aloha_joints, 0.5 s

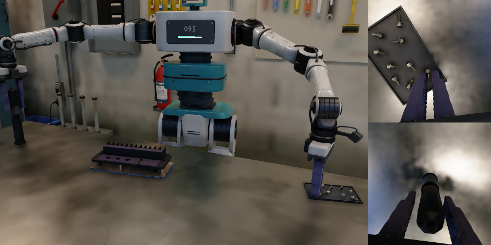R joints 93 77 -104 49 -82 82 78, 392 -700 166, 0 0 -100, -96 29 0, 50. L joints 65 48 -82 45 -95 71 69, 534 491 17, -1 0 -100, 95 -32 -1, 10. Torso joints 399. Base. Camera 1460 332 495, -92 -25 -29, -26 97 0
[1.139, 0.832, -1.425, 0.793, -1.653, 1.247, 1.201, 0.08, 1.624, 1.338, -1.820, 0.847, -1.435, 1.434, 1.365, 0.39, 0.399, 0.000, 0.000, 0.000]

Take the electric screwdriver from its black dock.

[1.139, 0.833, -1.426, 0.794, -1.653, 1.246, 1.201, 0.08, 1.574, 1.332, -1.825, 0.838, -1.405, 1.385, 1.358, 0.39, 0.399, 0.000, 0.000, 0.000]
